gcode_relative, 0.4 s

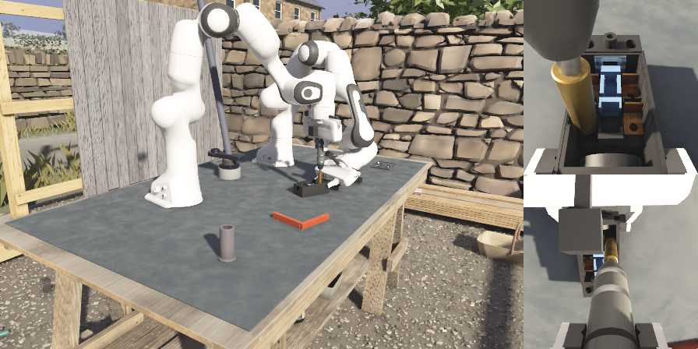R 437 14 192, 1 0 -100, 88 -47 1, 31. L 439 53 39, -41 -80 -43, -89 46 0, 60. Camera 1057 -1378 490, -52 81 -27, 84 54 2

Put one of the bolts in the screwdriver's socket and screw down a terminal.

T1 G91 G1 X0.5 Y0.5 Z-4.0 A0.0 B0.0 C0.0 S0.0
T2 G91 G1 X0.0 Y0.0 Z0.0 A0.0 B0.0 C0.0 S50.5
